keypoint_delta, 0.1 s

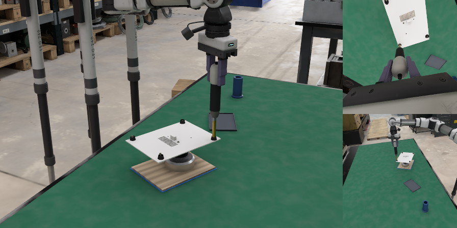R 118 389 1120, 0 100 0, -53 0 85, 35. Base. Camera 670, 0 40 92, 100 1 0

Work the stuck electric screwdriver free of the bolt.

R498505502497500507507501490 B500500500
